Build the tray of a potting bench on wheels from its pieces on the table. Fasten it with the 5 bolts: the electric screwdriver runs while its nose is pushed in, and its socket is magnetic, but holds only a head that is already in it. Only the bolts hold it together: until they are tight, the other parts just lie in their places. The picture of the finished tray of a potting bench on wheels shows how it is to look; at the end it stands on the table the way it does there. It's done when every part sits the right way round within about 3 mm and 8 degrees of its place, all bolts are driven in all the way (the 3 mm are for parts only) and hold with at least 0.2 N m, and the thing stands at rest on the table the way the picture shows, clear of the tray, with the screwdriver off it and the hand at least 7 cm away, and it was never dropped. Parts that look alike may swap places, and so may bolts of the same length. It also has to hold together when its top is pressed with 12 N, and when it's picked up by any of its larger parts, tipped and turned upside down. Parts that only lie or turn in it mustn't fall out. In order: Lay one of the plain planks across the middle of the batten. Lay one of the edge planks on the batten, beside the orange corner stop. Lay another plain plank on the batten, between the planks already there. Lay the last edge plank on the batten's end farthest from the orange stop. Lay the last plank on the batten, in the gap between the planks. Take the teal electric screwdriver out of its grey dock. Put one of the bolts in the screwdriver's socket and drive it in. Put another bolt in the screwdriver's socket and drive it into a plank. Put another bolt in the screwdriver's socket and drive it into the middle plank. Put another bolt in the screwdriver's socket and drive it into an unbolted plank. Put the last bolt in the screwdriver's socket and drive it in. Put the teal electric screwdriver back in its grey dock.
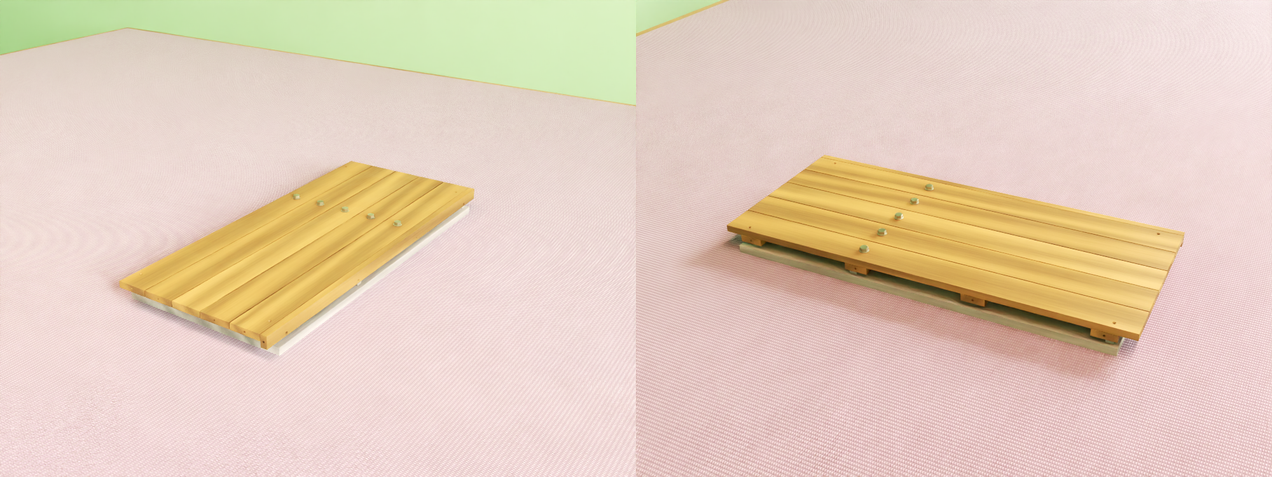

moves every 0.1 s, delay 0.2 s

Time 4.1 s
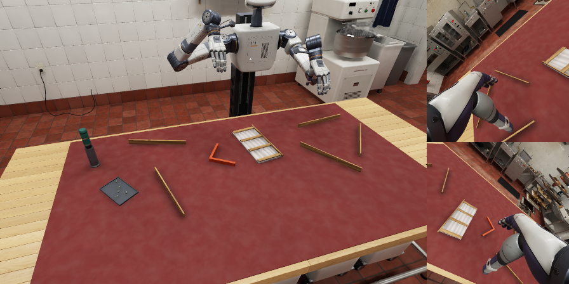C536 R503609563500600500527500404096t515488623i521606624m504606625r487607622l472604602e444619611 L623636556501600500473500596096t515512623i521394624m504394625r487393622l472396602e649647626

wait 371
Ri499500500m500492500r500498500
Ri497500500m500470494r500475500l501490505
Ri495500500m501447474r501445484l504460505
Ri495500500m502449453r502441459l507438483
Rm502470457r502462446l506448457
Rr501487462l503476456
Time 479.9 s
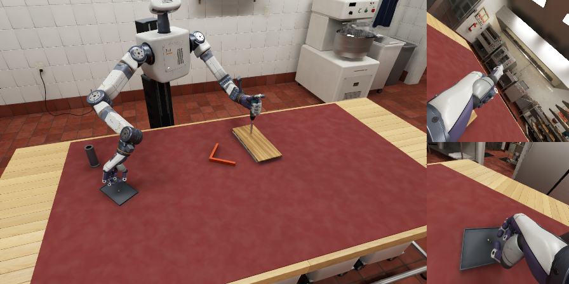C536 R391698444513594468408500462002t517535607i518560608m506543574r490540566l479539559e355644532 L542649524479497402402505521000t566405579i522455577m505458576r489460575l471454577e516672654

R500501501
hold
hold
R500499500
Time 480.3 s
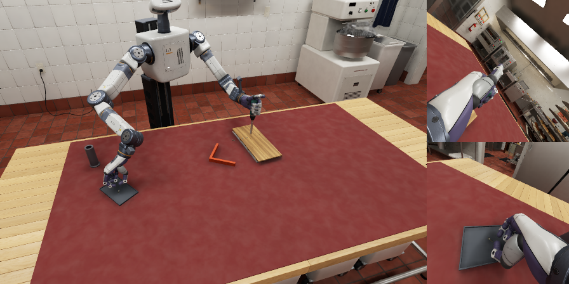C536 R391700444513594468408499462002t517535607i518560608m506543574r490540566l479539559e355645532 L542649524479497402402505521000t566405579i522455577m505458576r489460575l471454577e516672654

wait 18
R500500500
R501503497500508500500
R503508493501519500500
R504510492501519500500
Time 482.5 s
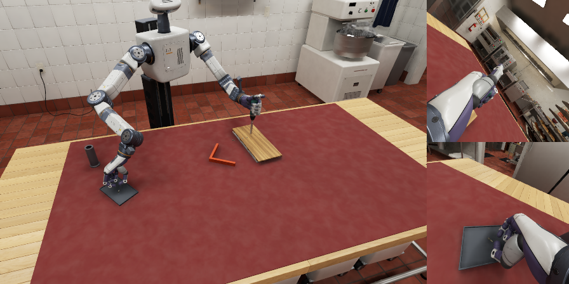C536 R391700444513594468408499462002t517535607i518560608m506543574r490540566l479539559e355645532 L542648524479497402402505521000t566405579i522455577m505458576r489460575l471454577e516672654

R504509494500511501500
R501506496
R500505499
R500504499
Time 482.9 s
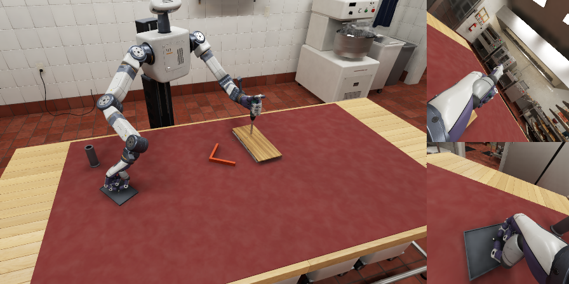C536 R392703441506594467402500481002t517535607i518560608m506543574r490540566l479539559e367648530 L542649523479497402402505521000t566405579i522455577m505458576r489460575l471454577e516672654

R500504500
R500503500
hold
Rt500499500
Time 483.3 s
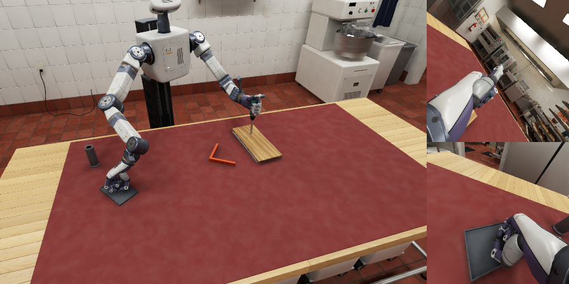C536 R392705441506594466402499481002t517535606i518560608m506543574r490540566l479539559e368649530 L542649524479497402402505521000t566405579i522455577m505458576r489460575l471454577e516672654

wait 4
R500502500
hold
R500503500t499502501i500497500
Rt500501500i500498500
Rt500504498i501496498m500500497r500500497l500501498
Rt500504498i501496498l501500497
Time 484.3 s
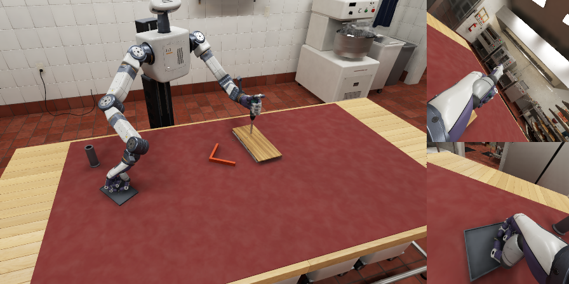C536 R392705441506594466402499481001t518535606i518559608m506543574r490540566l479539559e368649530 L542648524479497402402505521000t566405579i522455577m505458576r489460575l471454577e516672654

Rm500500497l501500497
Rt500502500m500500497r500500497l501501498
R500502500t500502500i500499500m500500497l501501498
Ri500499500m500500497r500500497l500500498
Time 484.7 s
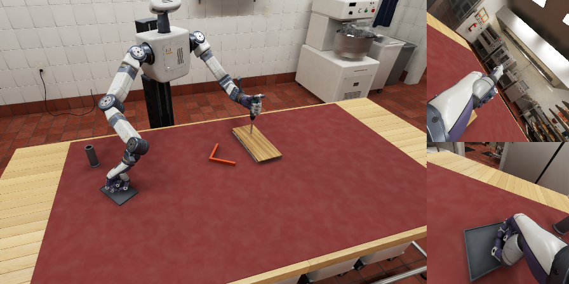C536 R392705441505594466402499481000t518539604i519555606m506543571r490540563l479539557e368649530 L542648524479497402402505521000t566405579i522455577m505458576r489460575l471454577e516672654

Ri500498500m500500497r500500497l500500498
R500503500t500502500m500500497l500500498
Rm500500497r500501497l500501498
Ri500498500m500500497l500501498
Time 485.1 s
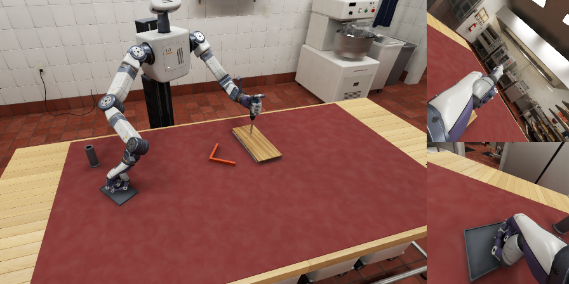C536 R392705441505594466402499481000t518540604i519554606m506544568r490540561l479540555e369649530 L542648524479497402402505521000t566405579i522455577m505458576r489460575l471454577e516672654

Rt500503500m500501498
Rm500501498r500501499l500501499
Rm500501499l500501499
Rt500503499i501497499r500501499
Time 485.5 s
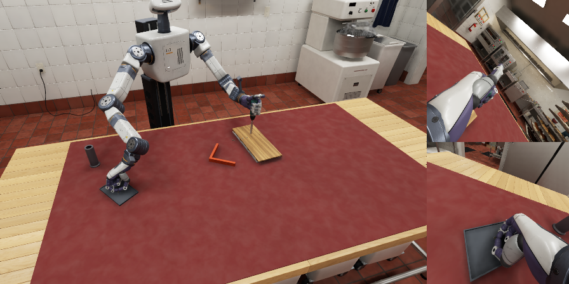C536 R392705441505594466402499481000t518540604i519554606m506544564r490541557l478541552e369649530 L542648524479497402402505521000t566405579i522455577m505458576r489460575l471454577e516672654

Rr500501499
hold
Ri500497499r500501499e512525511
hold
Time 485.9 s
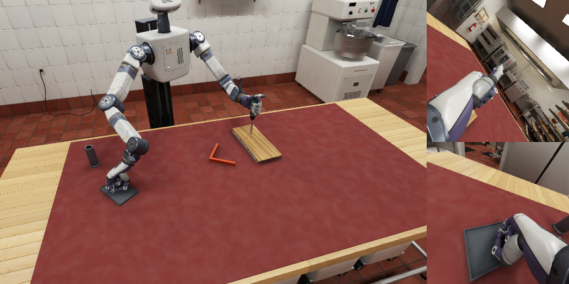C536 R392705441506594466402499481000t518541605i519554606m506545563r490542556l478542551e369649530 L542648524479497402402505521000t566405579i522455577m505458576r489460575l471454577e516672654

hold
hold
R499504500
hold
